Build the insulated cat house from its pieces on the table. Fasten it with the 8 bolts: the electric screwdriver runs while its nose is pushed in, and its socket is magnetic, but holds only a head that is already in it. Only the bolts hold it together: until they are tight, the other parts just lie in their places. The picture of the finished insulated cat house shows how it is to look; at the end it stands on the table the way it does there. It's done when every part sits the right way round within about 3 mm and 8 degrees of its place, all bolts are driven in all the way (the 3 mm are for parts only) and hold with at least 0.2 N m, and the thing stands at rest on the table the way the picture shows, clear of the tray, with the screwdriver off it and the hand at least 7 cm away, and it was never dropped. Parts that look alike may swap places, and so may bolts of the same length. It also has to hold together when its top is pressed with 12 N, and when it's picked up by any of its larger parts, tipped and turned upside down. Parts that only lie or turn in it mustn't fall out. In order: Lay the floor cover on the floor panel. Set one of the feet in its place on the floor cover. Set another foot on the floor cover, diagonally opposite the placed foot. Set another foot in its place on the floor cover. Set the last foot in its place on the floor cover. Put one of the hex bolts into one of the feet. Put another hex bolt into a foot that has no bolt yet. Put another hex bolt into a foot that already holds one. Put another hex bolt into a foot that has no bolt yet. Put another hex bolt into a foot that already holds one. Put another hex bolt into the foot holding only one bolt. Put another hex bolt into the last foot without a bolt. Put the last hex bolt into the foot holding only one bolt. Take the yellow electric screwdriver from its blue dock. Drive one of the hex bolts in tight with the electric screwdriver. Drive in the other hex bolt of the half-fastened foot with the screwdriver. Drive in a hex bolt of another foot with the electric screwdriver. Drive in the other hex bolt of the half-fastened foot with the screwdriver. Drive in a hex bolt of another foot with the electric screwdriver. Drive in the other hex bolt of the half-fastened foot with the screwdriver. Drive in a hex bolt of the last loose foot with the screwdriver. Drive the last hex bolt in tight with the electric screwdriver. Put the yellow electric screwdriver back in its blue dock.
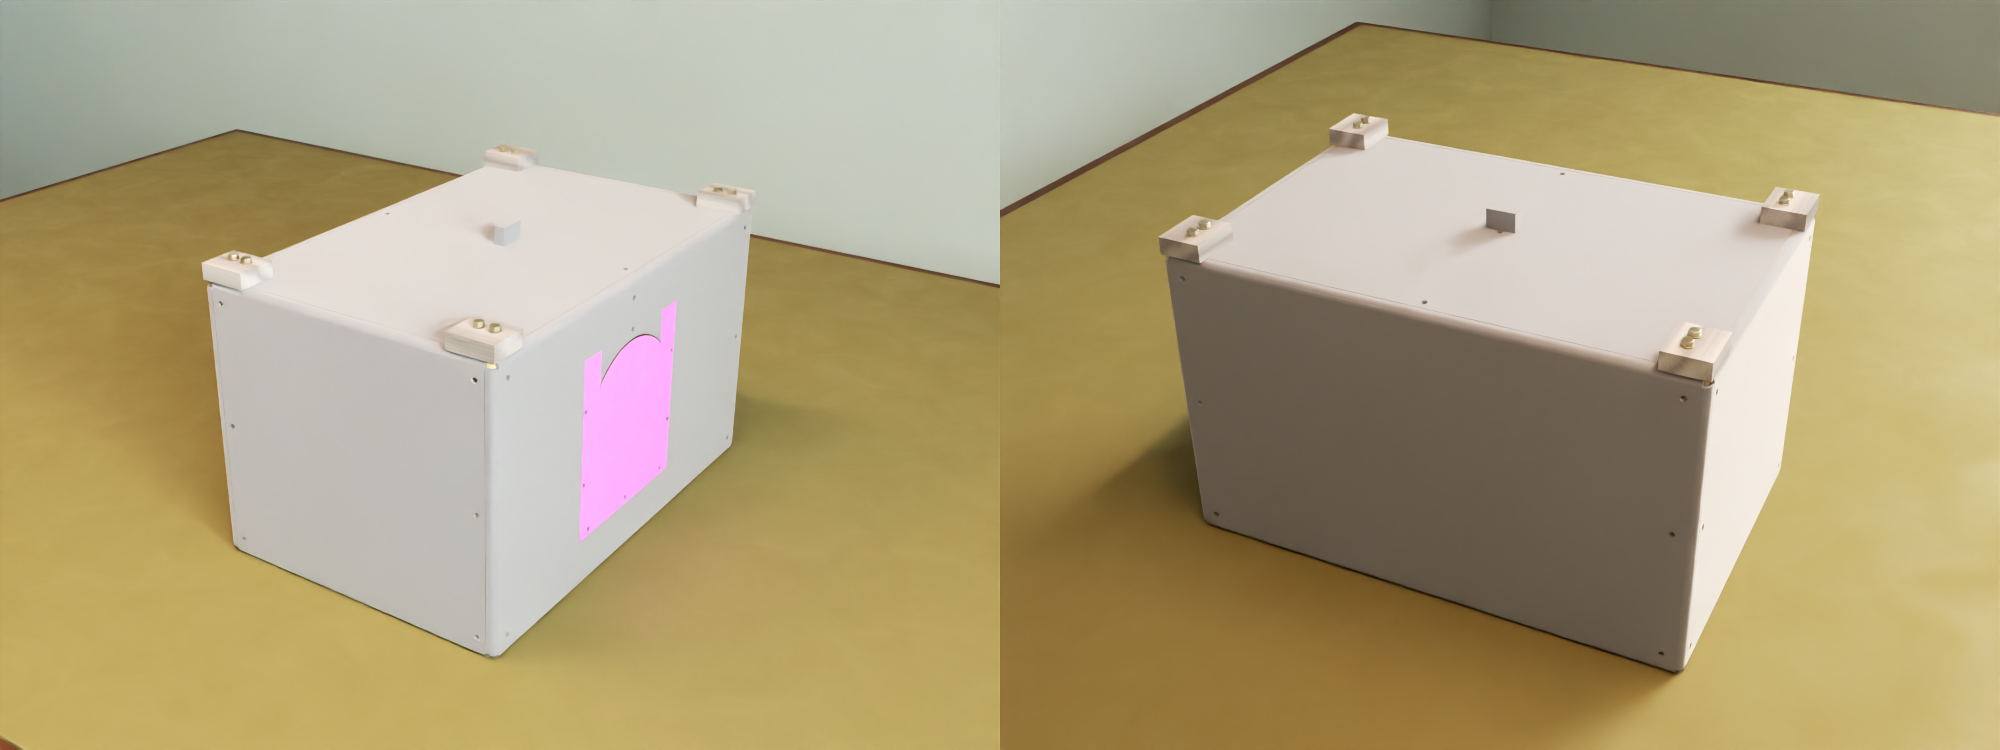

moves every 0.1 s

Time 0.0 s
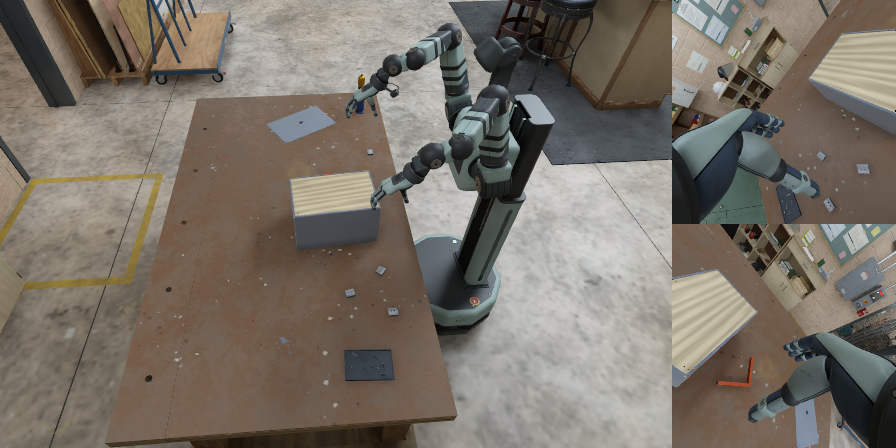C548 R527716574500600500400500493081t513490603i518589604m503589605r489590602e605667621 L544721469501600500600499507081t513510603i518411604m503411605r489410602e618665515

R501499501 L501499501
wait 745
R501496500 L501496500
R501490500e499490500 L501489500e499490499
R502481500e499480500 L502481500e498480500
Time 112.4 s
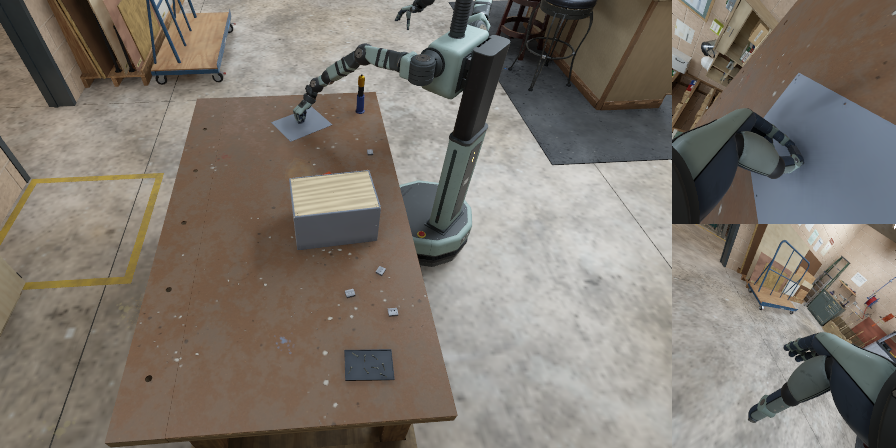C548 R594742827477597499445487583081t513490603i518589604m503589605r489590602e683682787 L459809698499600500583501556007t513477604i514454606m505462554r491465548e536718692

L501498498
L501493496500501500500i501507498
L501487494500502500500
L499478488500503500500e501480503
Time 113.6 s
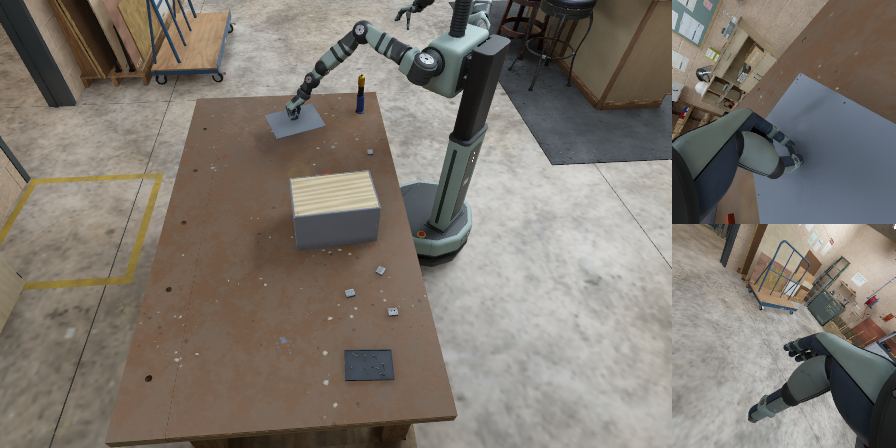C548 R594742827477597499445487583081t513490603i518589604m503589605r489590602e683682787 L454783668500600498593501537006t513477604i513454606m505462554r491465548e532690684

L492477453500508499500
L492477453500508500500e490488475
L492476453500508500500
L493477453500508500500
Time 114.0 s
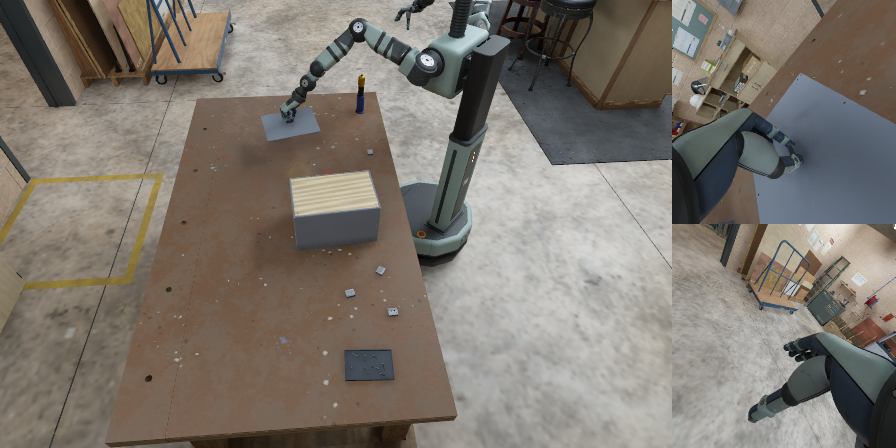C548 R593742827477597499445487583081t513490603i518589604m503589605r489590602e683682787 L450774649501600498597500525006t513477604i514454606m505462554r491465548e528684673

L492478452499509500500
L491479452499509500500
L490479453500508500500
L491478454500508500500
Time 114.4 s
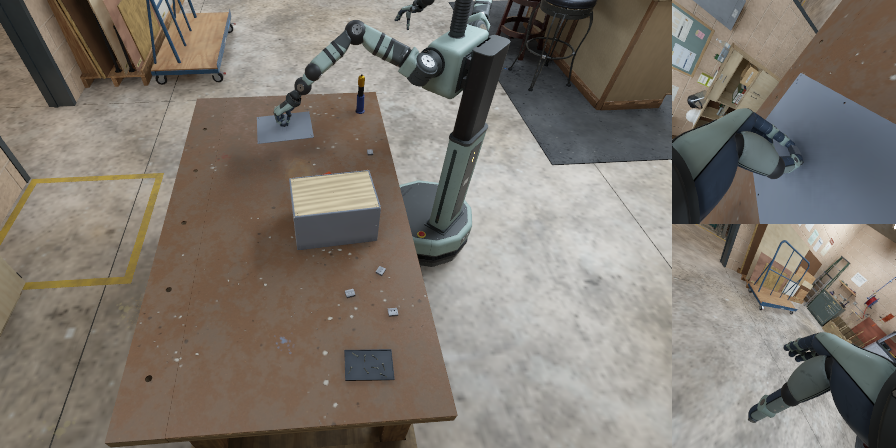C548 R593741827477597500445487583081t513490603i518589604m503589605r489590602e683682787 L446765629500600497599500513006t513477604i514454606m505462554r491465548e524680658

L493477453500508500500
L493477453500509500500
L493479453500509500500
L494481456499508500500
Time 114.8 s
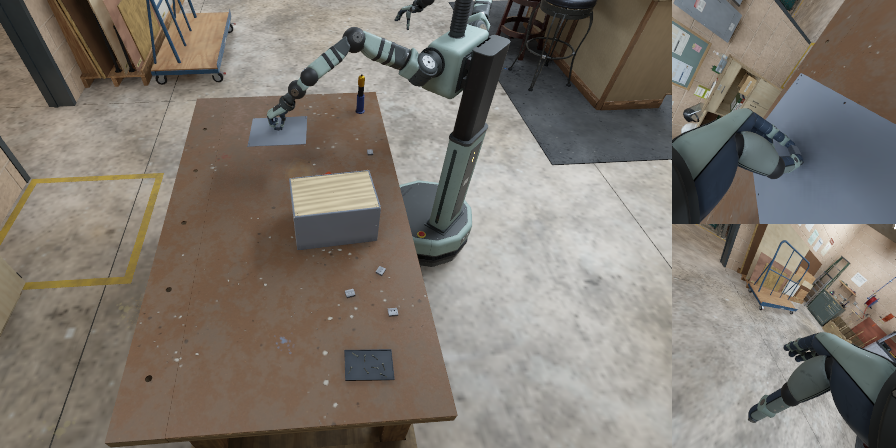C548 R593741827477597499445487583081t513490603i518589604m503589605r489590602e683682787 L443756610500600497600500500006t513477604i514454606m505462554r491465548e522680639

L495484461499507500500
L496489473500505500500
L498493481500504500500
L500496491
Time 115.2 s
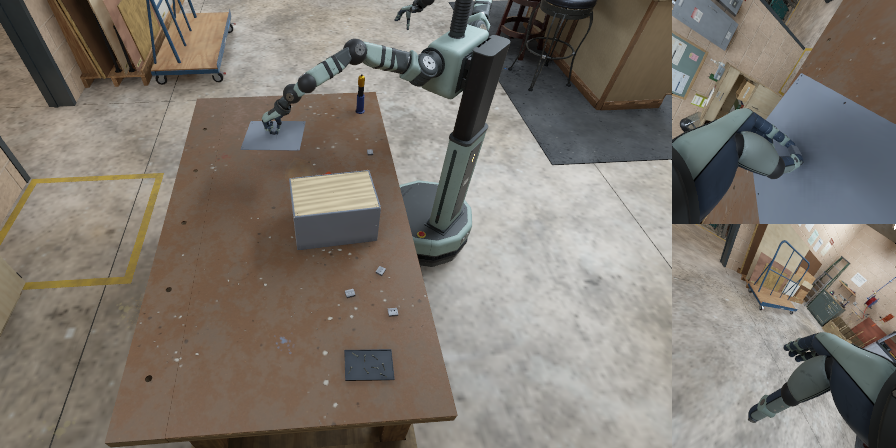C548 R593741827477597500445487583081t513490603i518589604m503589605r489590602e683682787 L441752598501600496600499493006t513477604i514454606m505462554r491465548e523683625

L501498497
Lt501493498
hold
hold
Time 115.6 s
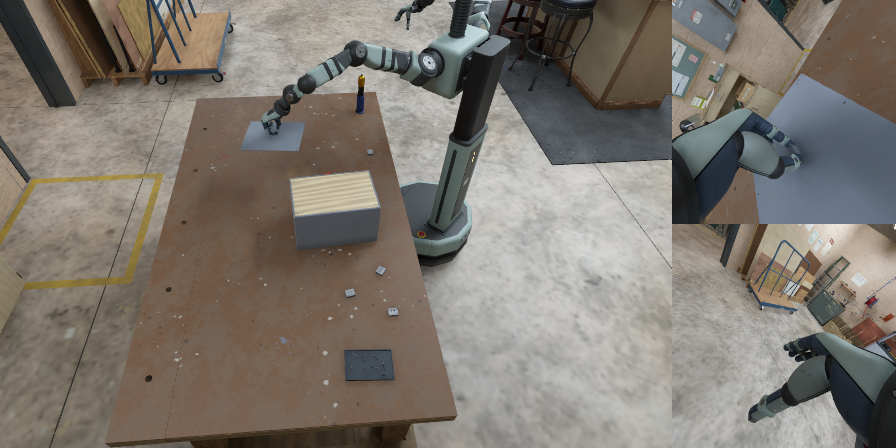C548 R593742827477597500445487583081t513490603i518589604m503589605r489590602e683682787 L440751597501600496600499492006t513476604i514454606m505462554r491465548e523684623

hold
Lt501494499
B494499506
B481498519
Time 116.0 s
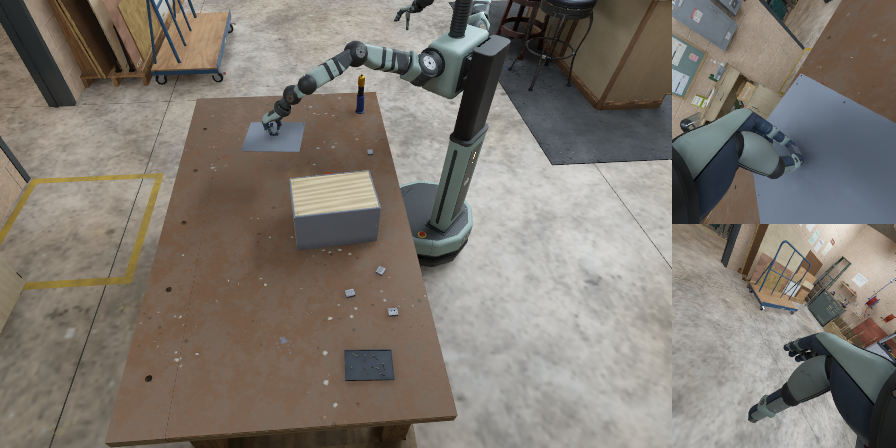C548 R592742826477597499444488582081t513490603i518589604m503589605r489590602e683682787 L442752594501600496600499493006t513477604i514454606m505462554r491465548e523684623

B465496534
B452494546
B444493553
B442493555
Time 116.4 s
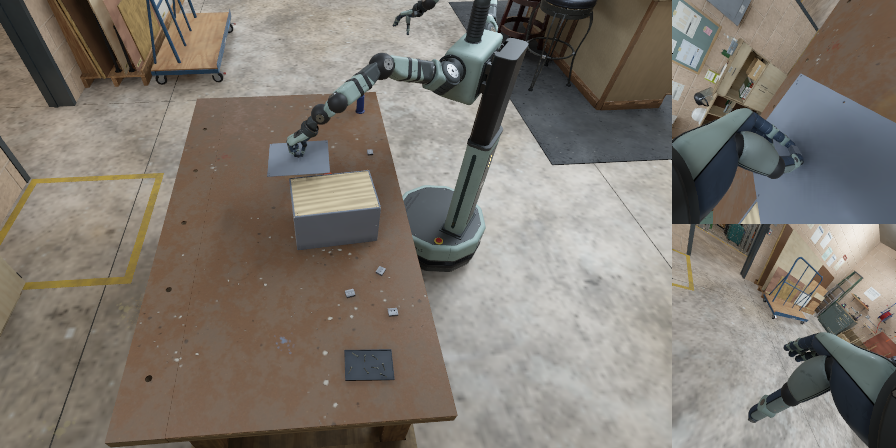C548 R590741806477597496434487574081t513490603i518589604m503589605r489590602e685682782 L473751556501600496600499506006t513477604i514454606m505462554r491465548e545683599

B445493553
B455494544
B468496532
B483498517
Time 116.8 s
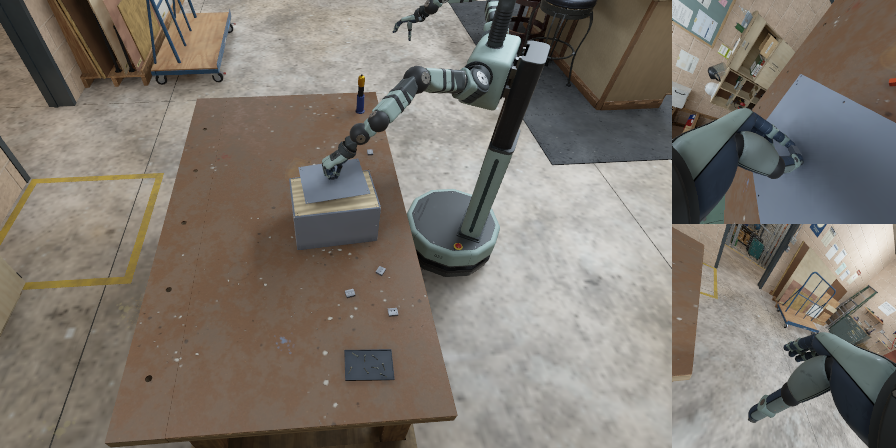C548 R589741791477597494425487565081t513490603i518589604m503589605r489590602e685682776 L502751529501600497598499518006t513477604i514454606m505462554r491465548e572684578

hold
hold
hold
hold
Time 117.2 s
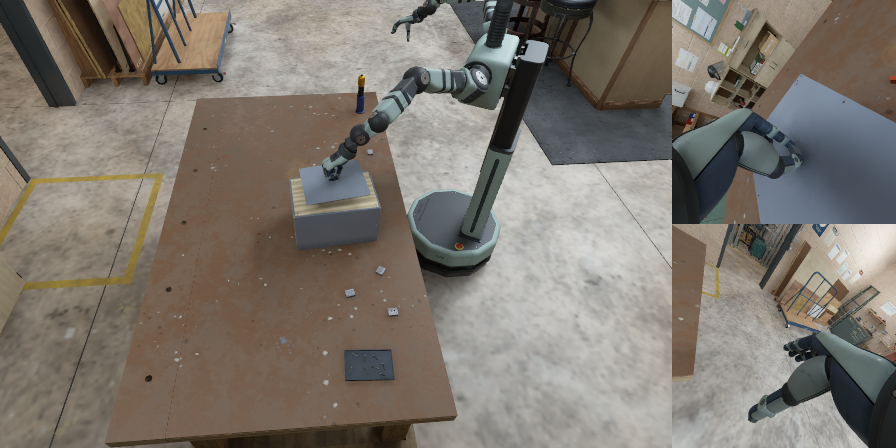C548 R588742791478597493425488565081t513490603i518589604m503589605r489590602e685682776 L500752529502600496598499518006t513477604i514454606m505462554r491465548e574684576

hold
hold
hold
hold
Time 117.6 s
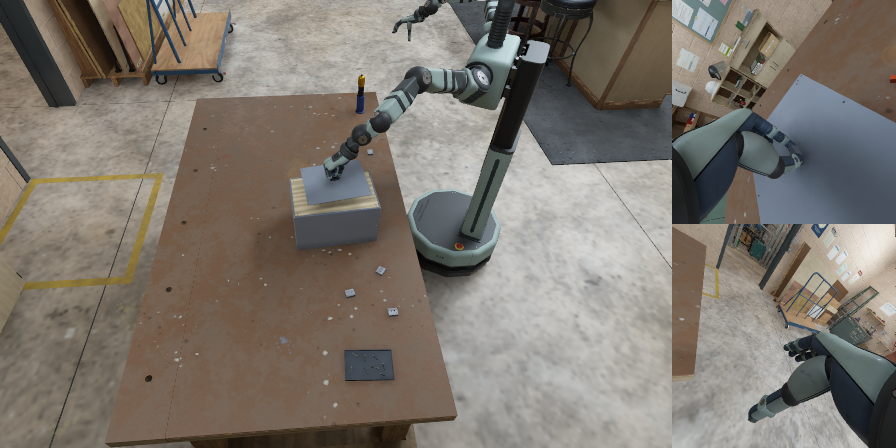C548 R589741791478597494425487565081t513490603i518589604m503589605r489590602e686682776 L502751529501600496598499518006t513477604i514455606m505462554r491465548e574684576

hold
hold
Lt500493498
hold
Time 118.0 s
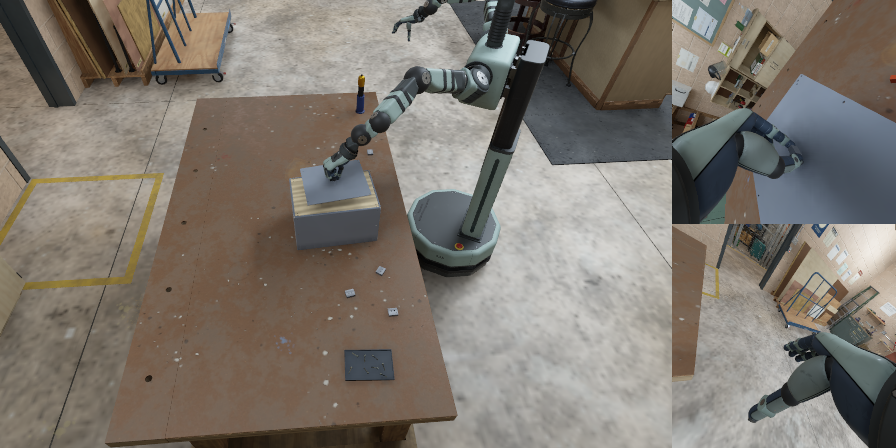C548 R589741791478597494425487565081t513490603i518589604m503589605r489590602e686682776 L501751529502600496598499518005t513476604i514454606m505462554r491465548e574684576

hold
L501500499500501500500
L500502498500502500500
L501505497500502501500
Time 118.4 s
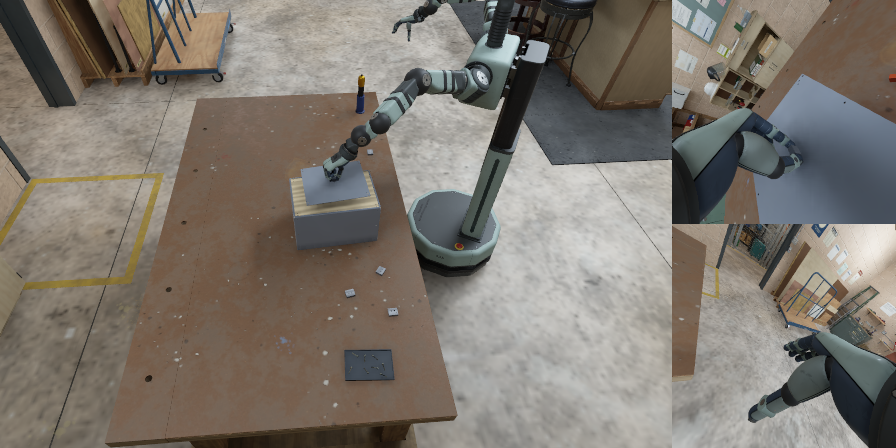C548 R589742791478597493425487565081t513490603i518589604m503589605r489590602e686682776 L501752528502600496599499517005t513476604i514454606m505462554r491465548e574685575

L501508497
L501509498500501501500
L501508499500501500500
L501506501
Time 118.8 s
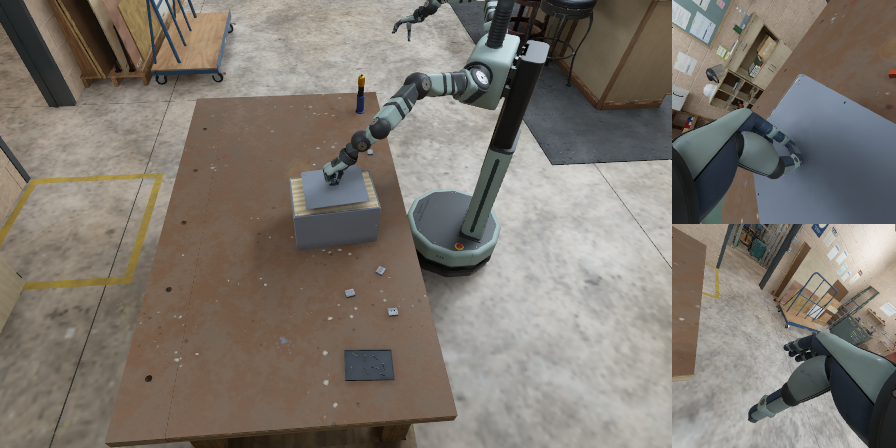C548 R589741791478597494425487565081t513490603i518589604m503589605r489590602e686682776 L501756527501600496599500515005t513476604i514454606m505462554r491465548e574687573

L501503501
hold
L502499501
hold
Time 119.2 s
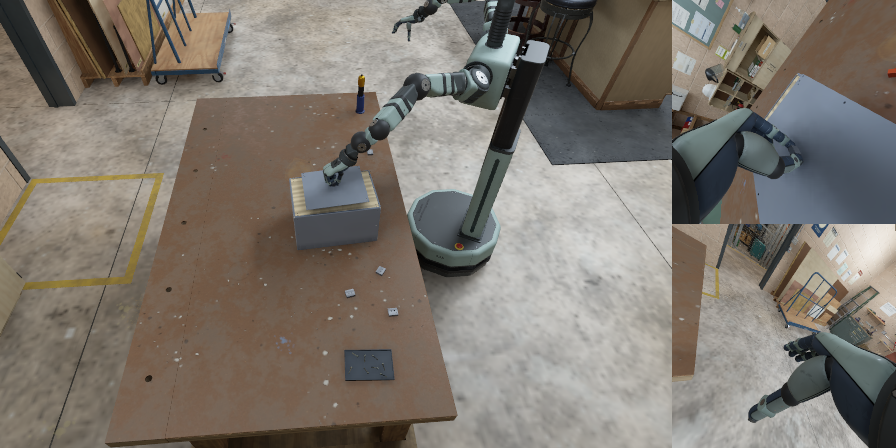C548 R589741791478597494425487565081t513490603i518589604m503589605r489590602e686682776 L501757527501600496599500515005t513476604i514454606m505462554r491465548e574688574

hold
hold
L501499500
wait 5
Lt501494499
hold
hold
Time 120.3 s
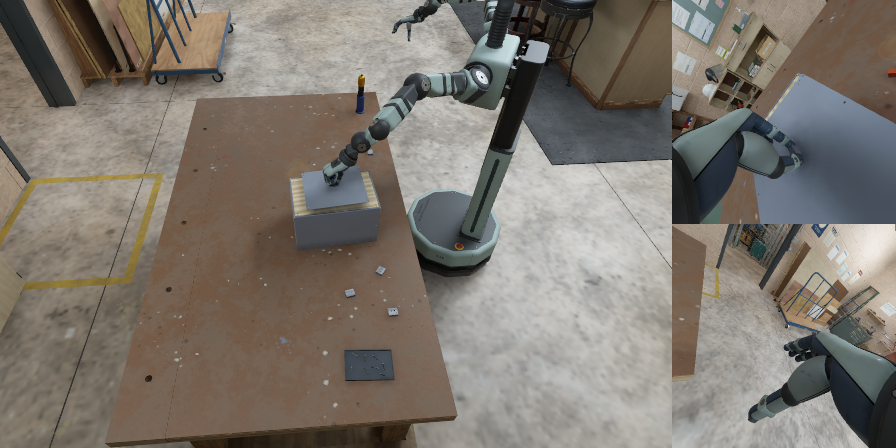C548 R589741791478597494425487565081t513490603i518589604m503589605r489590602e686682776 L501757527501600496599500515005t513476604i514455606m505462554r491465548e574688574

hold
hold
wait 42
Lt500494498
hold
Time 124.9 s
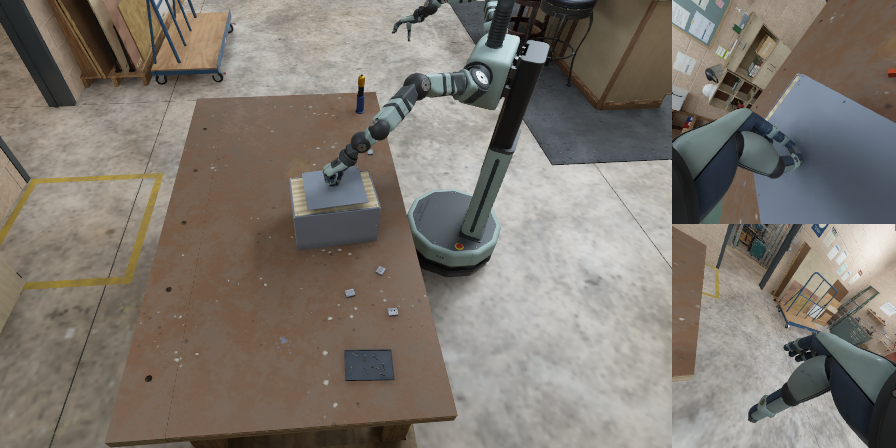C548 R589741791478597494425487565081t513490603i518589604m503589605r489590602e686682776 L501757527501600496599500515005t513476604i514455606m505462554r491465548e574688574

hold
hold
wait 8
Lt501494499
hold
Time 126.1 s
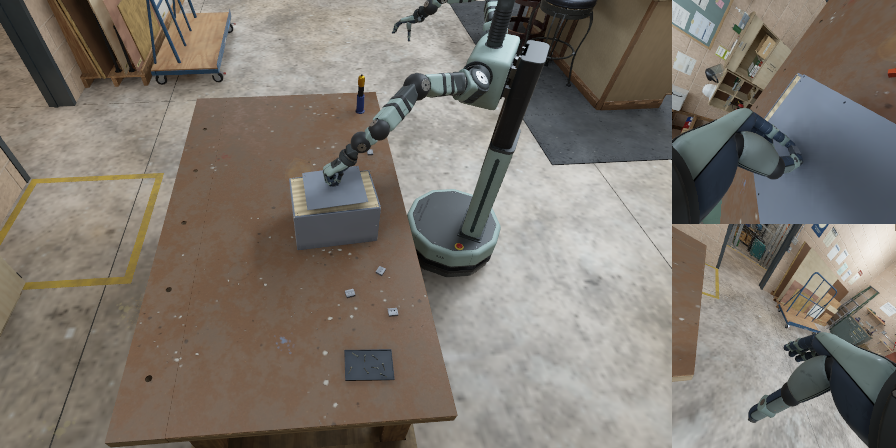C548 R589741791478597494425487565081t513490603i518589604m503589605r489590602e686682776 L501757527501600496599500515005t513476604i514455606m505462554r491465548e574688574

hold
hold
hold
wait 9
L501501500
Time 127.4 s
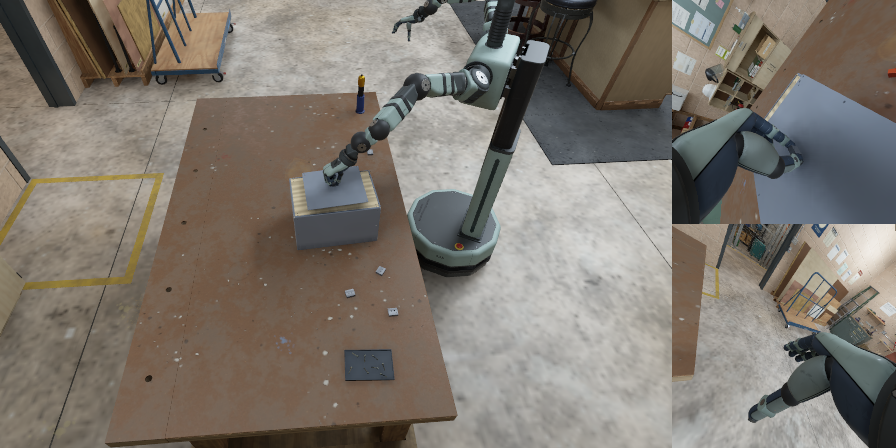C548 R589741791478597494425487565081t513490603i518589604m503589605r489590602e686682776 L501757527501600496599500515005t513476604i514455606m505462554r491465548e574688574

L501503500501500501500
L501505500
L501506500501500502500
L501506500501500502500
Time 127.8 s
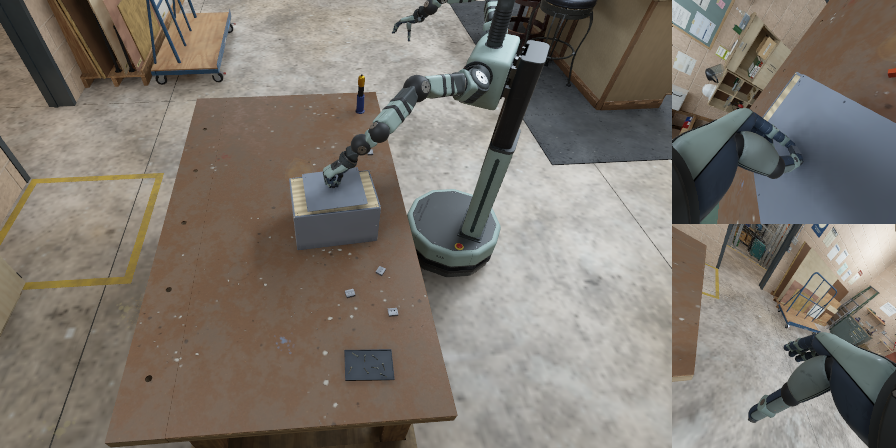C548 R589741791478597494425487565081t513490603i518589604m503589605r489590602e686682776 L501759527499600498599501515005t513476604i514455606m505462554r491465548e574690573

L501506500
L501504501
L501502501
hold
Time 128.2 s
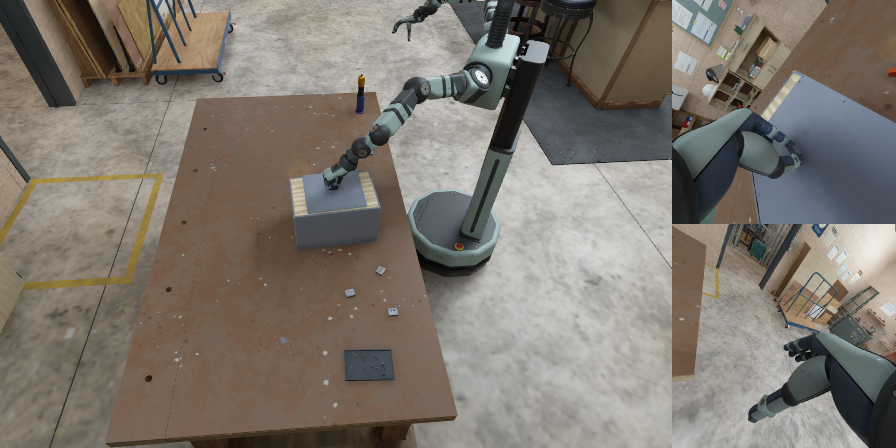C548 R589741791478597494425487565081t513490603i518589604m503589605r489590602e686682776 L501761527499600498599502515005t513476604i514455606m505462554r491465548e573691572

L501499500
hold
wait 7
L501500500
hold
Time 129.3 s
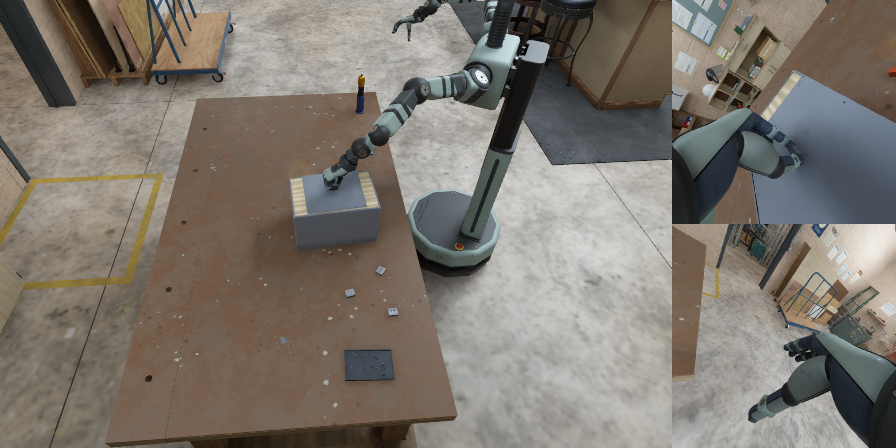C548 R589741791478597494425487565081t513490603i518589604m503589605r489590602e686682776 L500762527499600498599502515005t513476604i514455606m505462554r491465548e574691572

L502500500
hold
hold
L501500501
hold
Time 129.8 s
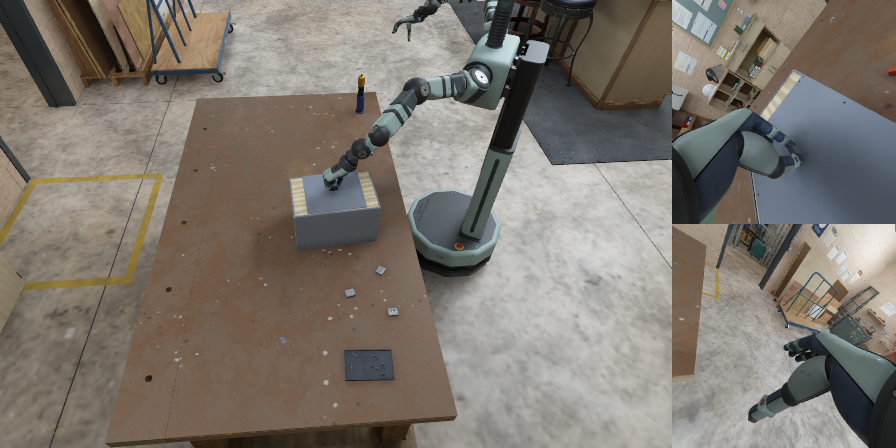C548 R589741791478597494425487565081t513490603i518589604m503589605r489590602e686682776 L500762527499600498599502515005t513476604i514455606m505462554r491465548e573691572

hold
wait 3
Le502498497
hold
hold
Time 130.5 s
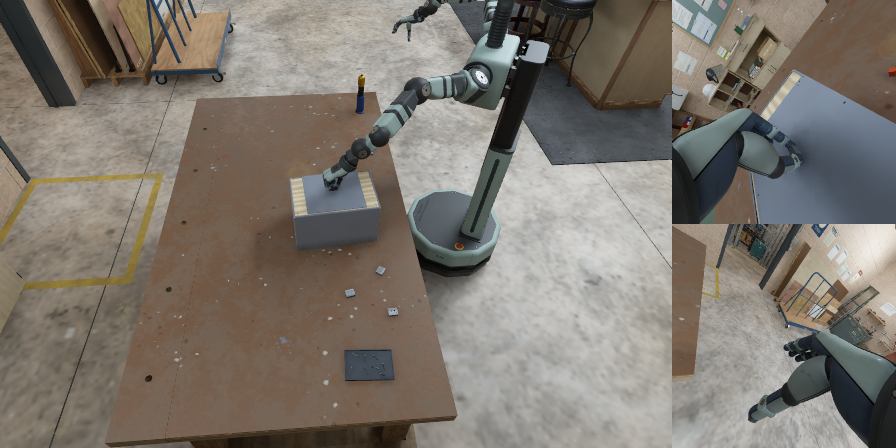C548 R589742791478597493425487565081t513490603i518589604m503589605r489590602e686682776 L500762527499600498599502515005t513476604i514455606m505462554r491465548e574691571

hold
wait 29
L502499499
hold
L502500498500501500500
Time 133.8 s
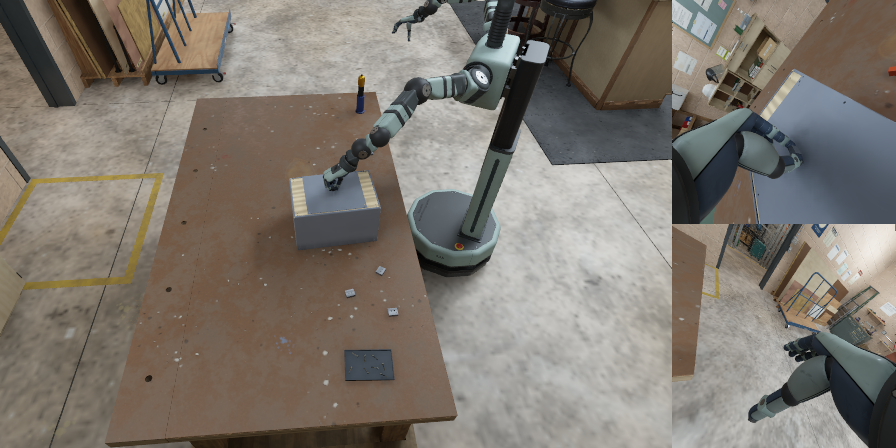C548 R589741791478597493425487565081t513490603i518589604m503589605r489590602e686682776 L500762527499600498599502515005t513476604i514455606m505462554r491465548e574691571

L501500498
L502499498
L502500498t500494498
L501500498
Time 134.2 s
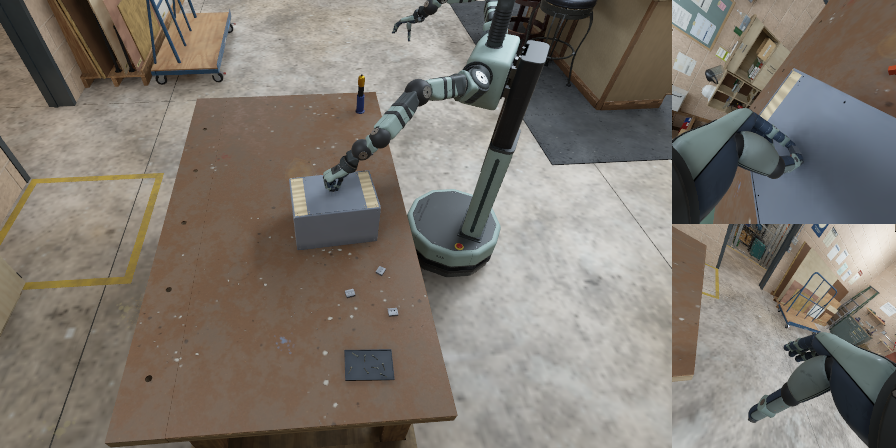C548 R589741791478597493425487565081t513490603i518589604m503589605r489590602e686682776 L501762526499600498599502514005t513476604i514455606m505462554r491465548e575692570

L501500498
hold
L502499499
Lt500493499
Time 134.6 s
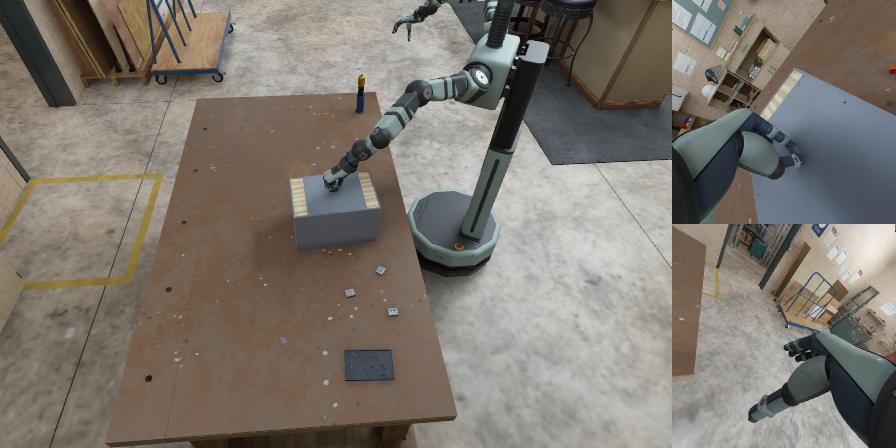C548 R589742791478597493425487565081t513490603i518589604m503589605r489590602e686682776 L501762526499600498599501514005t513476604i514455606m505462554r491465548e575692570

L501500500
hold
hold
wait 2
Le503497497
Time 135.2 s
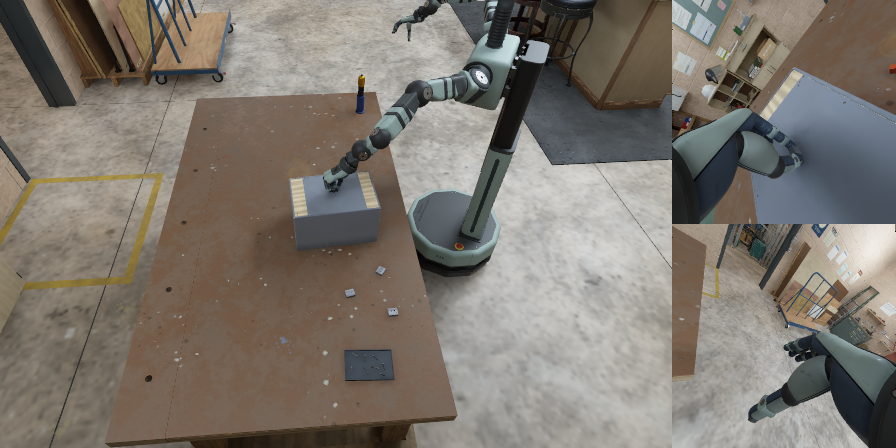C548 R589741791478597493425487565081t513490603i518589604m503589605r489590602e686682776 L501763526499600498599502514005t513476604i514455606m505462554r491465548e575692569

hold
hold
hold
hold
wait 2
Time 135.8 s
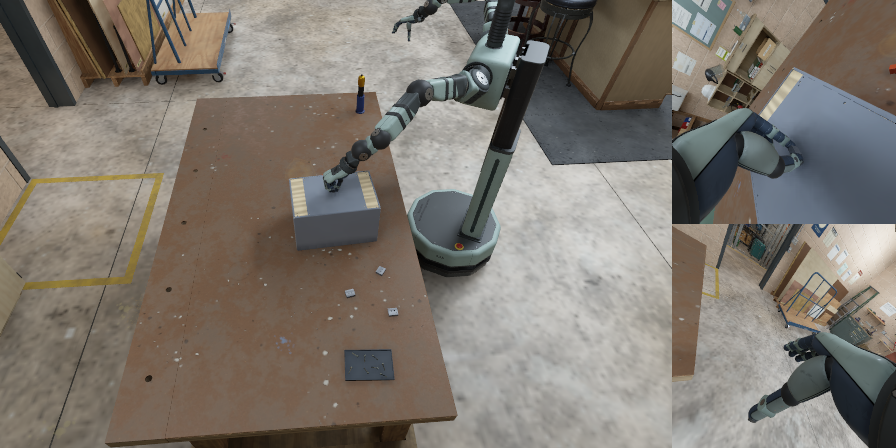C548 R589741791478597494425487565081t513490603i518589604m503589605r489590602e686682776 L501763526499600498599502514006t513477604i514455606m505462554r491465548e576691569

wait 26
Lt500494498
Lt500497499i500503499
Lt500501500i500499500
hold
Lt500501500i500499500
Lt500501500i500499500
Lt500502500i500498500
Lt500505500i499493499m500500501r500500501
Lt500508500i499485499m500500502r500501504
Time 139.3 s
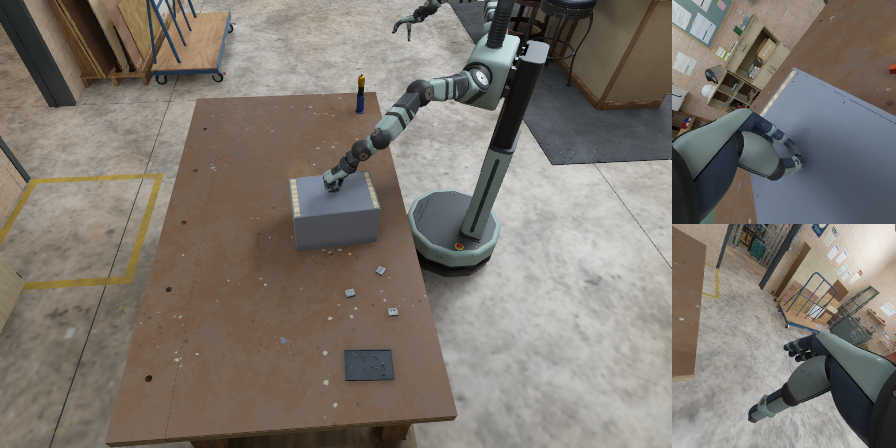C548 R589741791478597494425487565081t513490603i518589604m503589605r489590602e686682776 L501763526499600498599501514012t513481604i513451605m505462554r491465549e576691569

Lt500506500i499485499m500502504r500501505
Li500491500m500501503r500501505
Li500498500m500500502
Lm500500505r500500502
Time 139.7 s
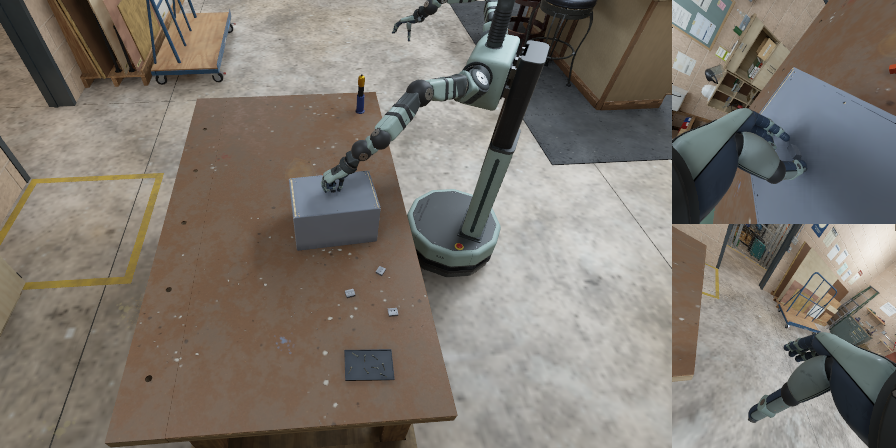C548 R589741791478597494425487565081t513490603i518589604m503589605r489590602e686682776 L501763526499600498599501514021t513485604i513439605m505463558r491466554e576691569

hold
Lr500500501
hold
Lt500499500
hold
Lt500498500
Lt500497500
Lt500497500
Lt500497500
hold
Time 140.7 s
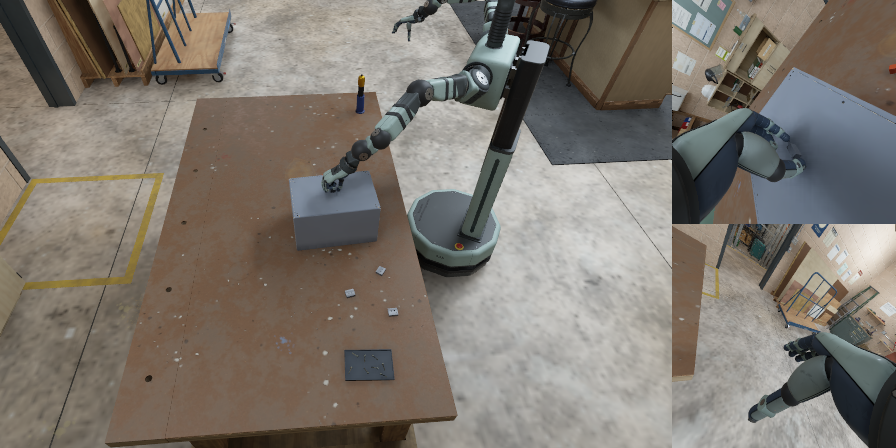C548 R589741791478597494425487565081t513490603i518589604m503589605r489590602e686682776 L501763526499600498599501514018t513482604i513440605m505464562r491466555e576691569

Lt500498500
hold
hold
Lt499498500
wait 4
Lt500500501
hold
Lt500501500
hold
hold
